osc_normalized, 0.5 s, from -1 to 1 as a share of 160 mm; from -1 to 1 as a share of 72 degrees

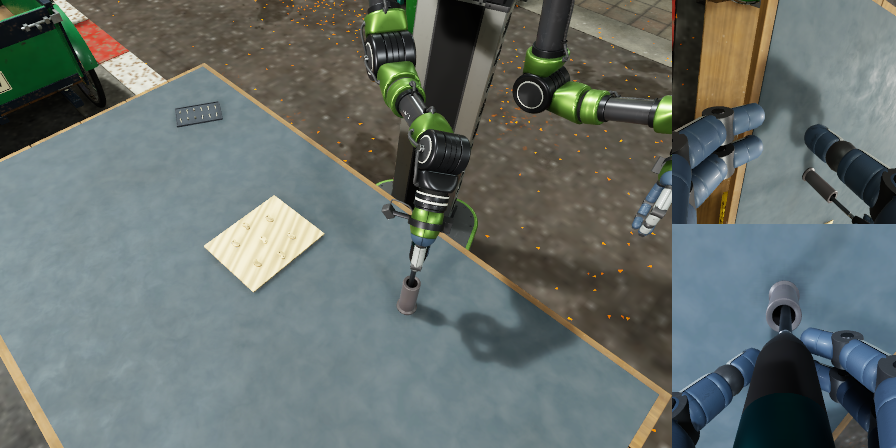R 630 157 201, 0 0 -100, -98 -17 0, 22, tips 0 -21 145, 12 19 146, -12 18 146. L 400 543 257, 54 -8 -84, 82 -15 55, 26, tips 0 22 146, 12 -21 147, -12 -21 147. Base. Camera 1194 251 992, -56 -28 -78, -44 90 0

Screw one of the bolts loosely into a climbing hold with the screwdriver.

[0.000, 0.001, 0.176, 0.000, 0.000, 0.000, 0.89, 0.000, 0.000, 0.000, 0.000, 0.000, 0.000, 0.000, 0.000, 0.000, 0.000, 0.000, 0.000, 0.000, 0.000, 0.000, 0.59, 0.000, 0.000, 0.000, 0.000, 0.000, 0.000, 0.000, 0.000, 0.000, 0.000, 0.000, 0.000]
